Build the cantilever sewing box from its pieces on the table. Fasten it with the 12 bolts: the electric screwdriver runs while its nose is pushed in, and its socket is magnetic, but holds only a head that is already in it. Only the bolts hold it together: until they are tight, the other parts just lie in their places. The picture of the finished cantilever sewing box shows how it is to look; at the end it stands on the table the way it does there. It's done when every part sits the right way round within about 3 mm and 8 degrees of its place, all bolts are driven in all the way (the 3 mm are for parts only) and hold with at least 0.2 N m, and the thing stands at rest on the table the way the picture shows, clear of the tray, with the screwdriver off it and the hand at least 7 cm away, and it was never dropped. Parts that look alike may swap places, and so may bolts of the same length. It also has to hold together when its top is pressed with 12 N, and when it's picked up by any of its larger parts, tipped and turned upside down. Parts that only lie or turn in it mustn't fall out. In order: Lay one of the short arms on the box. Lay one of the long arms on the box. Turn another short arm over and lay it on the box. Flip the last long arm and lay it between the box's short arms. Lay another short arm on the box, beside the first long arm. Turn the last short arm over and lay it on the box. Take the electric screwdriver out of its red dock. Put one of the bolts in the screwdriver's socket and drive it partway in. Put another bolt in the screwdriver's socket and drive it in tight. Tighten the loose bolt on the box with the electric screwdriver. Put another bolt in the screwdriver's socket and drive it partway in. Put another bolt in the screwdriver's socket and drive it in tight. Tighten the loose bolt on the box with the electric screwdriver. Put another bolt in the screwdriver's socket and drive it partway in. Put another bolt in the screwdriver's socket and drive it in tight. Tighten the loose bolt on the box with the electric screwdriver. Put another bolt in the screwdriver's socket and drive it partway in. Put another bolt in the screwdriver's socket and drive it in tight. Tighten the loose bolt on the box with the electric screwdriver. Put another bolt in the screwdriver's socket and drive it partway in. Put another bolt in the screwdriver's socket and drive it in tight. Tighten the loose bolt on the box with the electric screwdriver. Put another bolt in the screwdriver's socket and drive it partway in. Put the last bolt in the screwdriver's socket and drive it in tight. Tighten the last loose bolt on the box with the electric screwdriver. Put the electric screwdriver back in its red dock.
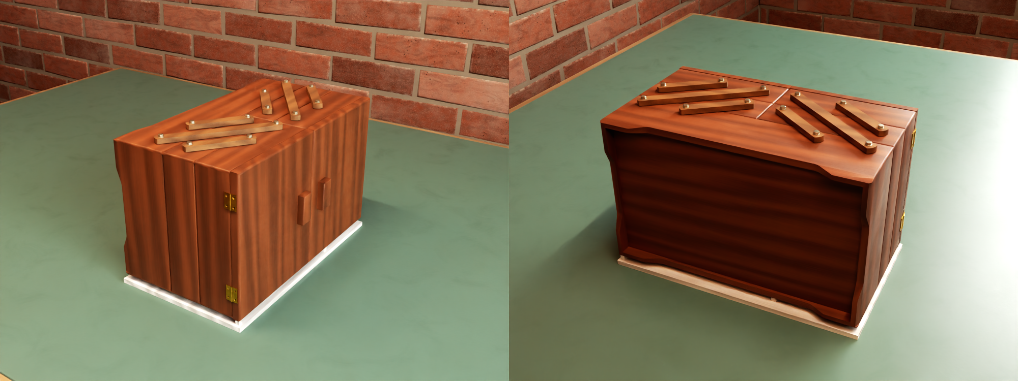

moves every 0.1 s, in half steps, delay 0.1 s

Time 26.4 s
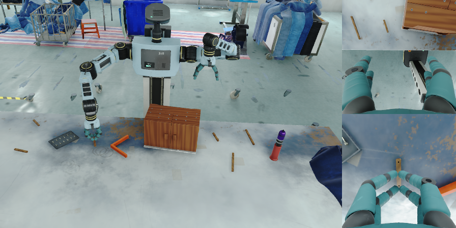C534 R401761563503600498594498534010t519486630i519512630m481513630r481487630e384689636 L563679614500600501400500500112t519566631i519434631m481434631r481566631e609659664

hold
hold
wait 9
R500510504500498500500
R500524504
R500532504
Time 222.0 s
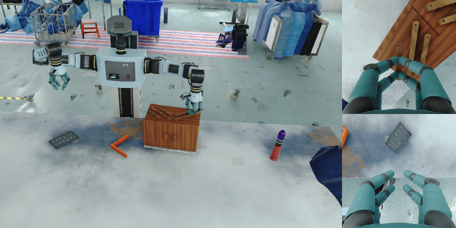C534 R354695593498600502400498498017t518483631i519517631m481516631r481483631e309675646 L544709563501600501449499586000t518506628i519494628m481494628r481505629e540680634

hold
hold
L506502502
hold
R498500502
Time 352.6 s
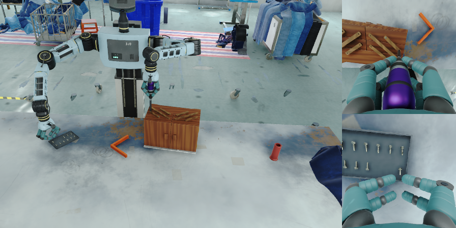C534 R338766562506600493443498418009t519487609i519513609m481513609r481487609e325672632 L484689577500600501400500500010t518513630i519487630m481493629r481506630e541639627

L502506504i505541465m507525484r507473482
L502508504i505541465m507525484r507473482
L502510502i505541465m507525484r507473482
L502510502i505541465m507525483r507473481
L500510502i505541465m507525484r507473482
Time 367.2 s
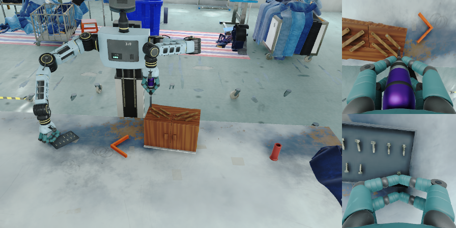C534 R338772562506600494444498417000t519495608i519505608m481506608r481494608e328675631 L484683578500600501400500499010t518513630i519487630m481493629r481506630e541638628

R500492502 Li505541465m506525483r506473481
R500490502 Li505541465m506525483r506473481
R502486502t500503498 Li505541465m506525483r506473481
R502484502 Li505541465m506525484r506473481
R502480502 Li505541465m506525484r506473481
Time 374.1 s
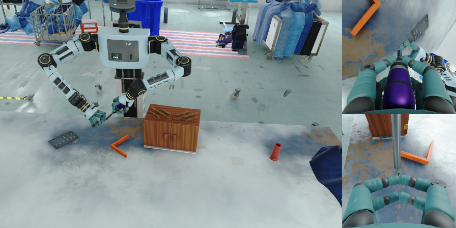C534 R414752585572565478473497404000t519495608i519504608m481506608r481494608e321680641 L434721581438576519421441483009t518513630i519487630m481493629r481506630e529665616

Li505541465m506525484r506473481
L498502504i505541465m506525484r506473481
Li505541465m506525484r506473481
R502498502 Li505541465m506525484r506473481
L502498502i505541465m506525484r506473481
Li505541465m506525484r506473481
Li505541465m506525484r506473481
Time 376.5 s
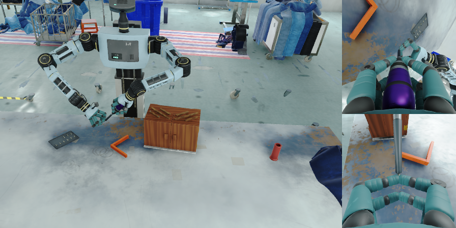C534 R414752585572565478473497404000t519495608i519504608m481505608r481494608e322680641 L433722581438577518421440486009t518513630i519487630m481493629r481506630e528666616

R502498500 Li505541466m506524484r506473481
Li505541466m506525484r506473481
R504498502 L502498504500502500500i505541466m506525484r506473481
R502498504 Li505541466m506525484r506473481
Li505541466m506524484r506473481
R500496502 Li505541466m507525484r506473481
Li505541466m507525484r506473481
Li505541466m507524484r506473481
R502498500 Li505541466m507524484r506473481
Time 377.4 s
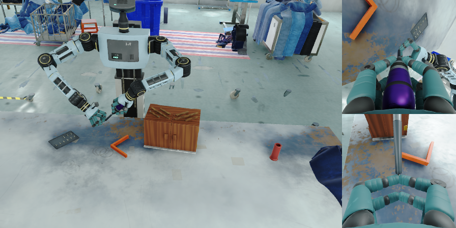C534 R414751585572566478473497404000t519495608i519504608m481505608r481494608e322680641 L434722581438577518421440486009t518513630i519487630m481493629r481506630e528666616

Li505541466m507524484r506473481
Li505541466m507524484r506473481
Li505541466m507524484r506473481
Li505541466m507524484r506473481
Li505541466m507524484r506473481
Li505541466m507524484r506473481
Rt500505496i500492494m500492494r500508494 Li505541466m507524484r506473481
Rt500504497i500494495m500494496r500506496 Li505541466m507524484r506473481
R500498502t500503498i500495497m500496497r500505497 Li505541466m507524484r506473481
R498500502i500496497m500496497r500504497 Li505541466m507524484r506473481
R498502504t500502499i500497498m500497498r500503498 Li505541466m507524484r506473481
R496504504m500497498 Li505541465m507524483r506473480
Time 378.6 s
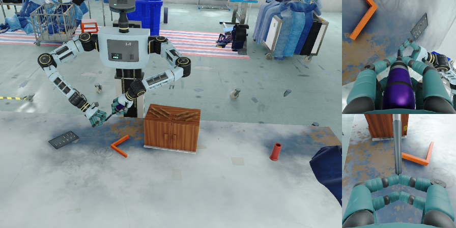C534 R414751585572565478473497404000t519495609i519505608m481506608r481494608e322680641 L434722581438577518421440486009t518513630i519487630m481493629r481506630e528666616

R496504504i500498498r500502498 Li505541465m507524483r506473480
R496504502m500498499 L502496502i505541466m507524484r506473481
Rr500502499 Li505541465m507524484r506473481
R498502502i500498499 Li505541465m507524484r506473481
Rt500502499 Li505541466m507524484r506473481
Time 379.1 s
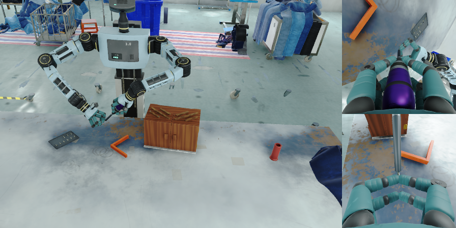C534 R413752585572566478473497404000t519495609i519505609m481506609r481493609e322680641 L433722581438577518421440486009t518513630i519487630m481493629r481506630e528666616

Li505541466m507524484r506473481
Li505541466m507524484r506473481
Li505541465m507524484r506473481
Li505541465m507524484r506473481
Li505541466m507524484r506473481
Li505541466m507524484r507473481
Li505541466m507524484r507473481
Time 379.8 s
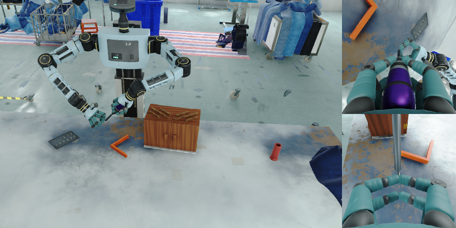C534 R413753585572566478473497404000t519495609i519505609m481506609r481493609e322680641 L434722581438577518421440486009t518513630i519487630m481493629r481506630e528666616

Li505541465m507524484r507473481
Li505541465m507524484r507473481
Li505541466m507524484r507473481
Ri500499499 Li505541466m507524484r507473481
Rt500502498 Li505541465m507524484r507473481
Li505541465m507524484r507473481
Li505541465m507524484r507473481
Li505541466m507524484r507473481
Li505541466m507524484r507473481
R500500502t500501499m500499499r500501499 L504492500i505541465m507524484r507473481
R498504504t500501500i500499500m500499500r500501500 L512482499i505541465m507524484r507473481
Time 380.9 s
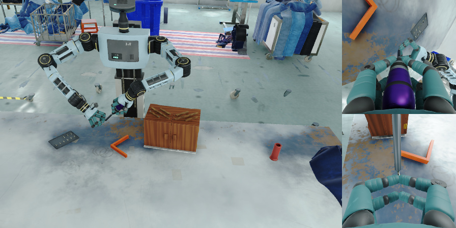C534 R413753585572566478473497404000t519495609i519505609m481506609r481493609e322680641 L434722581438577518421440486009t518513630i519487630m481493629r481506630e528666616

R492508503502500502500t500498500i500502500m500502500r500498500 L524466498500500498500i505541465m507524484r507473481
R486510499504502504500t500492500i500508500m500507500r500494500 L534448499498500494500i505541466m507524484r507473481
R473508492505504508500 L542428501495502488500i505541466m507524484r507473481
R451508482511508517500e497476490 L548406506492502479500i505541465m507524484r507473481e521436510
R428510472516512525500 L551392510490504473500i505541465m507524484r507473481
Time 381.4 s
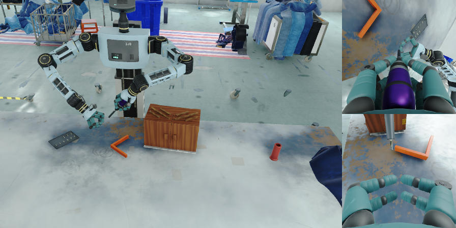C534 R409755583569569479471499404008t519488609i519512609m481512609r481488609e321679641 L441711581443580517418444488009t518513630i519487630m481493629r481506630e533659618

R407512462522514532500 L551384514490504469500i505541465m507524484r507473481
R393516457525518536500 L553384516491504467500i505541465m507524484r507473481
R385518453525520540500 L561384515489504465500i505541465m507524484r507473481
R386520451525522542500 L573392516489504465500i505541465m507524484r507473481
R388520451523522544500 L589408517489504463500i505541465m507524484r507473481e518440528
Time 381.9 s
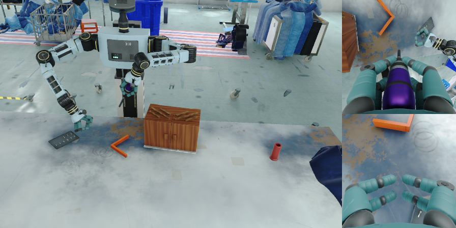C534 R386759574547587485459506409009t519487609i519513609m481513609r481487609e321673638 L453688583464592511407464494009t518513630i519487630m481493629r481506630e536645621

R387520453523524544500 L605432520489504463500i505541465m507524484r507473481
R389520455521524544500 L617456523489504463500i505541465m507524484r507473481
R389518453519526544500 L621478524491504465500i505541465m507524484r507473481
R393516455517524543500 L615492523493504467500i505541465m507524484r507473481
R403512460513522541500 L597504518494504469500i505541465m507524484r507473481
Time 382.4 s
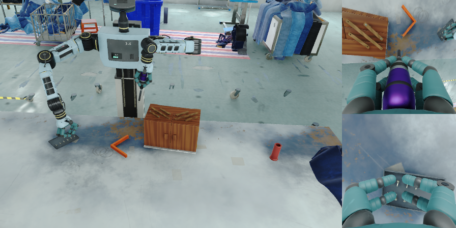C534 R362764564517598494442505418009t519487609i519513609m481513609r481487609e327672631 L477679587487599504401487498009t518513630i519487630m481493629r481506630e544639630

R420508470509518535500 L567518511494504475500i505541465m507524484r507473481
R444504477506514527500e528496470 L538524507495502482500i505541465m507524484r507473481
R469502489 L516520505i505541465m507524484r507473481e502498504
Li505541465m507524484r507473481
L502500502i505541465m507524484r507473481
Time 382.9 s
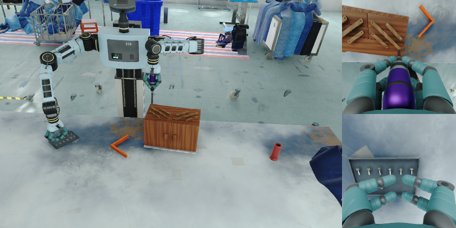C534 R350766560500600498435498424009t519487609i519513609m481513609r481487609e331671626 L486683588499600501400499500009t518513630i519487630m481493629r481506630e546640633

Li505541465m507524484r507473481
Li505541465m507524484r507473480
Li505541465m507524484r507473480
Li505541465m507524484r507473481
Li505541465m507524484r507473481
R500498502 Li505541465m507524484r507473481
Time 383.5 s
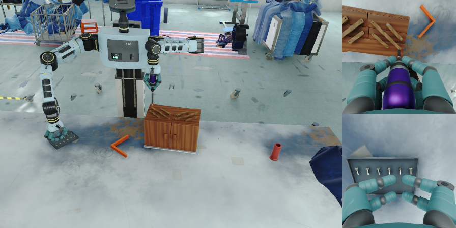C534 R350766560500600498435498424009t519487609i519513609m481513609r481487609e331671626 L486683588500600501400500500009t518513630i519487630m481493629r481506630e546639633

Li505541465m507524484r507473481
Li505541465m507524484r507473481
Li505541465m507524484r507473481
Li505541465m507524484r507473481
Li505541465m507524484r507473481
Li505541465m507524484r507473481
Li505541465m507524484r507473481
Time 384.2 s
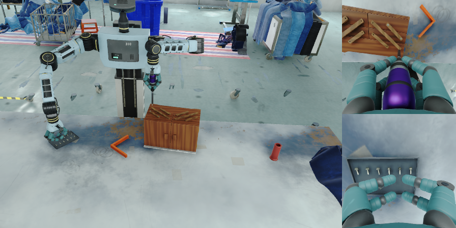C534 R350766560500600498435498424009t519487609i519513609m481513609r481487609e331671626 L486683588500600501400500500009t518513630i519487630m481493629r481506630e546639633

Li505541465m507524484r507473481
Li505541465m507524484r507473481
Li505541465m507524484r507473481
Li505541465m507524484r507473481
Li505541465m507524484r507473480
Li505541465m507524484r507473480
Li505541465m507524484r507473481
Li505541465m507524484r507473481
Li505541465m507524484r507473481
Li505541465m507524484r507473480
Li505541465m507524484r507473480
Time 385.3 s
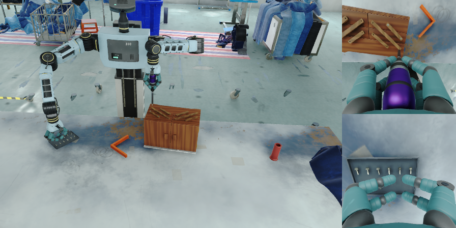C534 R350766560500600498435498424009t519487609i519513609m481513609r481487609e331671626 L486683588500600501400500500009t518513630i519487630m481493629r481506630e546639633

Li505541465m507524484r507473481
Li505541465m507524484r507473481
L498504502i505541465m507524484r507473481
L496512500i505541465m507524484r507473480
L496514500i505541465m507524484r507473480
L498512500i505541465m507524484r507473481
L500506502i505541465m507524484r507473481
Li505541465m507524484r507473481
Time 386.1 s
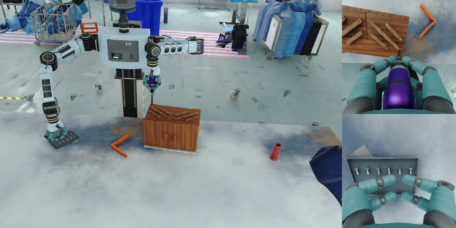C534 R350766560500600498435498424009t519487609i519513609m481513609r481487609e331671626 L485686587500600501400500500009t518513630i519487630m481493629r481506630e546640633

Li505541465m507524484r507473480
Li505541465m507524484r507473480
Li505541465m507524484r507473481
Li505541465m507524484r507473481
Li505541465m507524484r507473481
Li505541465m507524484r507473480
Li505541465m507524484r507473480
Li505541465m507524484r507473481
Li505541465m507524484r507473481
Li505541465m507524484r507473481
L500500502i505541465m507524484r507473480
L500502502i505541465m507524484r507473480
L500504502i505541465m507524484r507473481
L500504502i505541465m507524484r507473481
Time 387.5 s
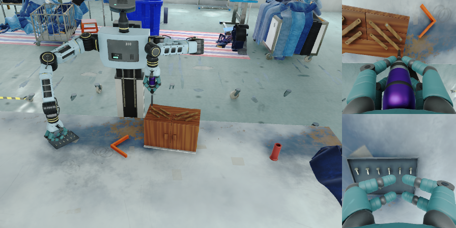C534 R350766560500600498435498424009t519487609i519513609m481513609r481487609e331671626 L485687587500600501400500500009t518513630i519487630m481493629r481506630e546640633

L500504504i505541465m507524484r507473481
L500504504i505541465m507524484r507473480
L502502504i505541465m507524484r507473480
L502502502i505541465m507524484r507473480
L502502502i505541465m507524484r507473481
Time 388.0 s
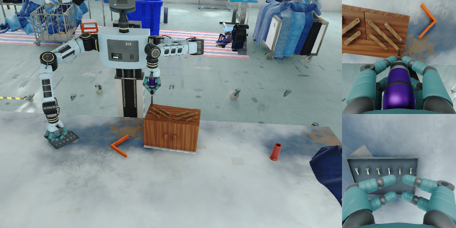C534 R350766560500600498435498424009t519487609i519513609m481513609r481487609e331671626 L485688588500600501400500500009t518513630i519487630m481493629r481506630e546641633

L502504502i505541465m508524484r507473481
L500504502i505541465m508524484r507473480
L500504502i506541465m508524484r507473480
L500498502i506541465m508524484r507473481
Li506541465m508524484r507473481
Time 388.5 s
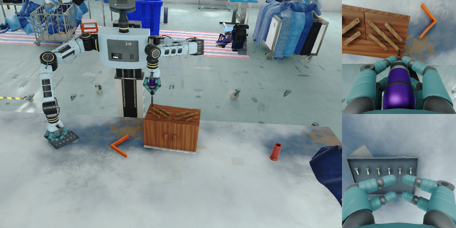C534 R350766560500600498435498424009t519487609i519513609m481513609r481487609e331671626 L485689587500600501400500500009t518513630i519487630m481493629r481506630e546641633

Li506541465m508524484r507473481
Li506541465m508524484r507473481
Li506541465m508524484r507473481
Li506541465m508524484r507473481
Li506541465m508524484r507473481
Li506541465m508524484r507473481
Li506541465m508524484r507473481
Li506541465m508524484r507473481
Li506541465m508524484r507473481
Li506541465m508524484r507473481
L500498504i506541465m508524484r507473481
L500500506i506541465m508524484r507473481
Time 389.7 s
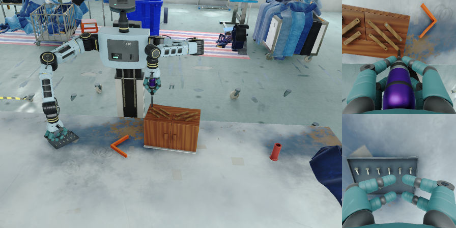C534 R350766560500600498435498424009t519487609i519513609m481513609r481487609e331671626 L485689587500600501400500500009t518513630i519487630m481493629r481506630e546641633

L497500508i506541465m508524484r507473481
L497500508i506541465m508524484r507473481
Li506541465m508524484r507473481
Li506541465m508524484r507473481
L500500502i506541465m508524484r507473481
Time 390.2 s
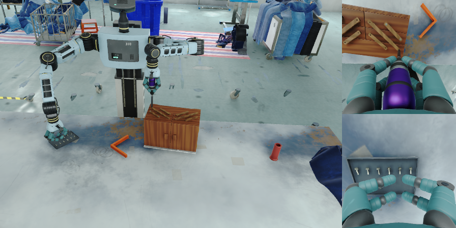C534 R350766560500600498435498424009t519487609i519513609m481513609r481487609e331671626 L485689588500600501400500500009t518513630i519487630m481493629r481506630e547641633

L502500498i506541465m508524484r507473481
Li506541465m508524484r507473481
Li506541465m508524484r507473481
Li506541465m508524484r507473481
Li506541465m508524484r507473481
Li506541465m508524484r507473481
Li506541465m508524484r507473481
Li506541465m508524484r507473481
Li506541465m508524484r507473481
Li506541465m508524484r507473481
Li506541465m508524484r507473481
Li506541465m508524484r508473481
Li506541465m508524484r508473481
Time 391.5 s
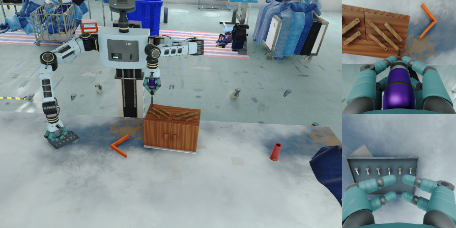C534 R350766560500600498435498424009t519487609i519513609m481513609r481487609e331671626 L485689588500600501400500500009t518513630i519487630m481493629r481506630e546641633

L500500504i506541465m508524484r508473481
L498500506i506541465m508524484r508473481
L497500508i506541465m508524484r508473481
Li506541465m508524484r508473481
Li506541465m508524484r508473481
L500500504i506541465m508524484r508473481
L502500502t497474484i506541465m508524484r508473481
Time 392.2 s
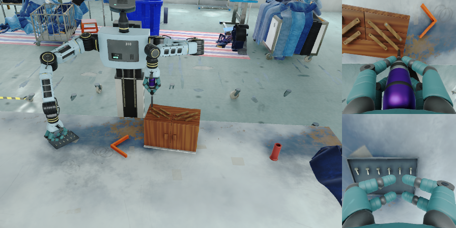C534 R350766560500600498435498424009t519487609i519513609m481513609r481487609e331671626 L485689588500600500400500500009t518513630i519487630m481493629r481506630e547641633

L504500500i506541465m508524484r508473481
Li506541465m508524484r508473481
Lt498474484i506541465m508524484r508473481
Li506541465m508524484r508473481
Li506541465m508524484r508473481
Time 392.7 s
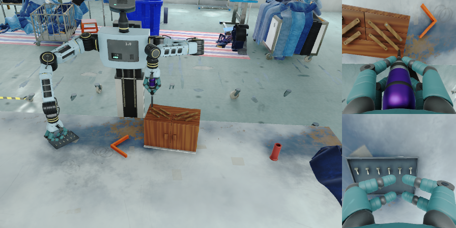C534 R350766560500600498435498424009t519487609i519513609m481513609r481487609e331671626 L485689588500600501400500500009t518513630i519487630m481493629r481506630e547641633

Li506541465m508524484r508473481
Li506541465m508524484r507473481
Li506541465m508524484r507473481
Li506541465m508524484r507473481
Li506541465m508524484r507473481
Li506541465m508524484r507473481
Li506541465m508524484r507473481
Li506541465m508524484r507473481
Li506541465m508524484r507473481
Li506541465m508524484r507473481
Li506541465m508524484r507473481
L500504502i506541465m508524484r507473481
L500506502i506541465m508524484r507473481
L502508502i506541465m508524484r507473481
L502508504i506541465m508524484r507473481
L502508504i506541465m508524484r507473481
Li506541465m508524484r507473481
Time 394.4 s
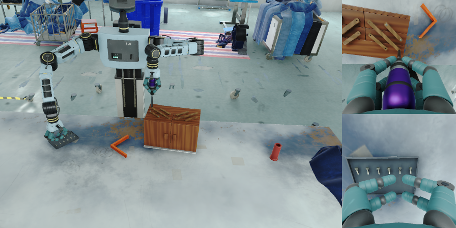C534 R350766560500600498435498424009t519487609i519513609m481513609r481487609e331671626 L485689588500600501400500500009t518513630i519487630m481493629r481506630e547642633

Li506541465m508524484r507473481
L500506502i505541465m508524484r507473481
Li505541465m508524484r507473481
Li505541465m507524484r507473481
Li505541465m507524484r507473481
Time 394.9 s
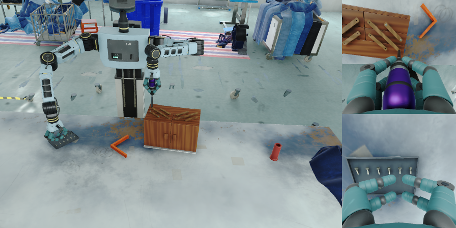C534 R350766560500600498435498424009t519487609i519513609m481513609r481487609e331671626 L485690588500600501400500500009t518513630i519487630m481493629r481506630e547642633

Li505541465m507524484r507473481
Li505541465m507524484r507473481
Li505541465m507524484r507473481
L502502504i505541465m507524484r507473481
L502494504i505541465m507524484r507473481
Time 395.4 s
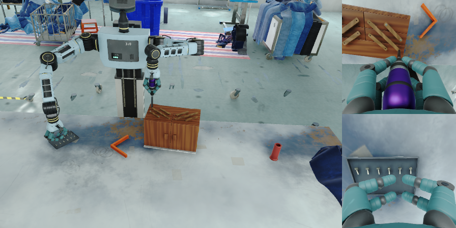C534 R350766560500600498435498424009t519487609i519513609m481513609r481487609e331671626 L485690588500600501400500500009t518513630i519487630m481493629r481506630e547642633

L502486504i505541465m507524484r507473481
L502478504i505541465m507524484r507473481
L500468506i505541465m507524484r507473481
L499464510i505541465m507524484r507473481
L497468510i505541465m507524484r507473481
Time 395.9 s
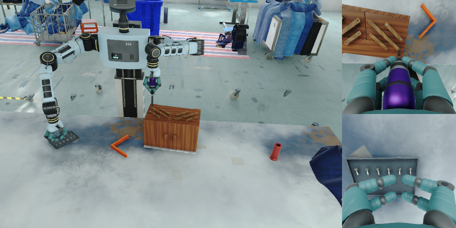C534 R350766560500600498435498424009t519487609i519513609m481513609r481487609e331671626 L486686588499600501400499500010t518513630i519487630m481493629r481506630e547640633

L497480508i505541465m507524484r507473481
Li505541465m507524484r507473481
Li505541465m507524484r507473481
Li505541465m507524484r507473481
Li505541465m507524484r507473481
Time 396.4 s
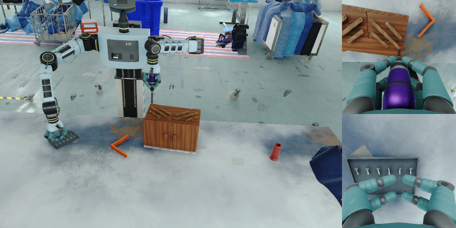C534 R350766560500600498435498424009t519487609i519513609m481513609r481487609e331671626 L485683589500600501400500500010t518513630i519487630m481493629r481506630e546640633

Li505541465m507524484r507473481
Li505541465m507524484r507473481
Li505541465m507524484r507473481
Li505541465m507524484r507473481
Li505541465m507524484r507473481
Li505541465m507524484r507473481
Li505541465m507524484r507473481
Li505541465m507524484r507473481
Li505541465m507524484r507473481
Li505541465m507524484r507473481
Li505541465m507524484r507473481
Li505541465m507524484r507473481
Li505541465m507524484r507473481
Li505541465m507524484r507473481
Li505541465m507524484r507473481
Li505541465m507524484r507473481
Li505541465m507524484r507473481
Li505541465m507524484r507473481
Li505541465m507524484r507473481
Li505541465m507524484r507473481
Li505541465m507524484r507473481
Li505541465m507524484r507473481
R500500502 Li505541465m507524484r507473481
R500504502 Li505541465m507524484r507473481
R498510502i500499500m500499500r500501500 Li505541465m507524484r507473481
R498512502500498500500 Li505541465m507524484r507473481
R498512502 Li505541465m507524484r507473481
R500512500 Li505541465m507524484r507473481
